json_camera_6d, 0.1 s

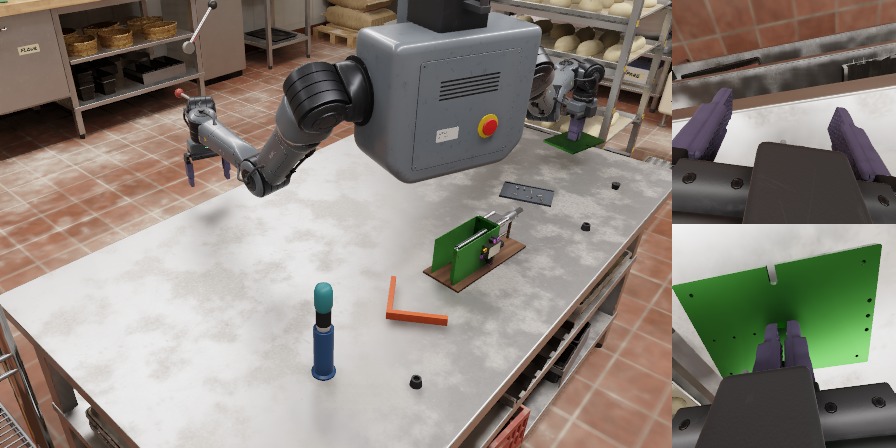R 771 -286 1911, -1 85 53, -82 30 -48, 8. L -367 -135 1712, -1 85 53, 89 -23 39, 94. Base. Camera 1616, 1 -85 -53
{"right": {"position": [0.771, -0.286, 1.911], "rotation": [0.569, 0.440, -0.694, -0.822, 0.299, -0.485], "gripper": 0.008}, "left": {"position": [-0.367, -0.135, 1.712], "rotation": [-0.454, -0.478, 0.752, 0.891, -0.234, 0.390], "gripper": 0.094}, "base": [0.000, 0.000, 0.000]}

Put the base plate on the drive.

{"right": {"position": [0.772, -0.302, 1.902], "rotation": [0.570, 0.439, -0.694, -0.821, 0.299, -0.486], "gripper": 0.000}, "left": {"position": [-0.367, -0.149, 1.704], "rotation": [-0.454, -0.479, 0.751, 0.891, -0.234, 0.389], "gripper": 0.094}, "base": [0.000, 0.000, 0.000]}
